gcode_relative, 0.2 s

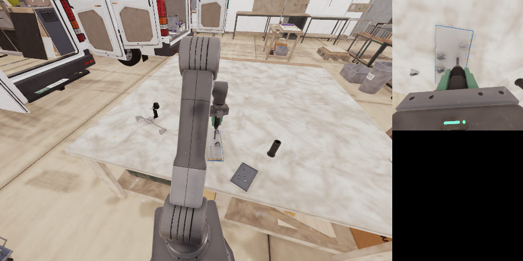R 574 -222 159, 1 0 -100, 5 -100 0, 33. Base. Camera -85 -12 736, 72 -10 -68, -13 -99 0

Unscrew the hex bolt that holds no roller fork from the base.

G91 G1 X0.0 Y0.0 Z0.0 A0.0 B0.0 C0.0 S0.0
